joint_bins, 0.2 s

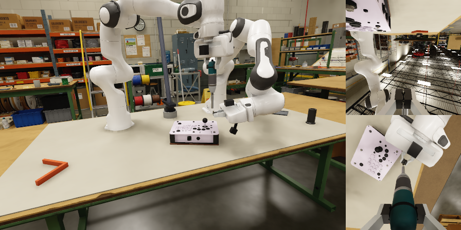R joints 18 14 22 96 -5 71 -59, 562 22 1130, 0 1 -100, 98 17 0, 34. L joints -15 42 32 110 64 72 38, 565 40 922, -34 -93 -16, 94 -35 0, 2. Camera 1278 -384 1172, -91 29 -29, 32 95 -5

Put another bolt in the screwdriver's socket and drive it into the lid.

128 128 128 128 128 128 128 0 129 128 129 128 129 127 128 0
